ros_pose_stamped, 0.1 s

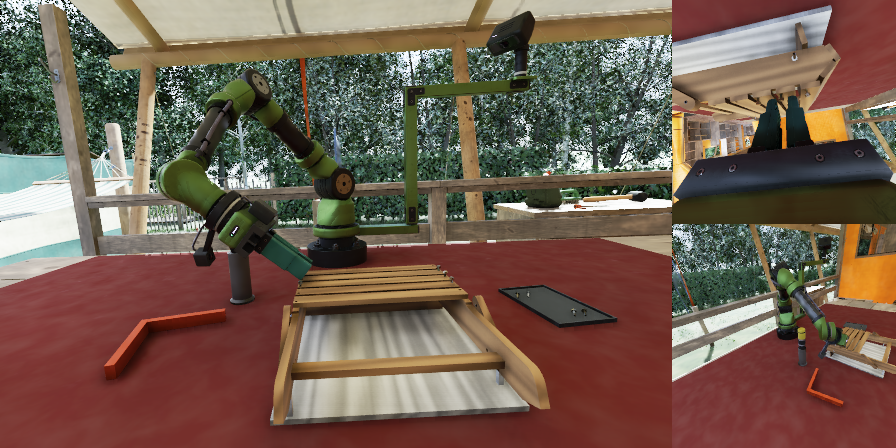R 396 -40 103, -5 77 -64, -100 -6 0, 12. Camera 864 39 243, -99 -4 -16, -4 100 -5
pose: {position: {x: 0.3963, y: -0.0401, z: 0.1029}, orientation: {x: -0.658, y: 0.622, z: 0.309, w: 0.289}}
gripper: {position: 0.0122}

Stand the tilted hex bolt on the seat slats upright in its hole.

pose: {position: {x: 0.3962, y: -0.0400, z: 0.1033}, orientation: {x: -0.658, y: 0.622, z: 0.310, w: 0.289}}
gripper: {position: 0.0211}
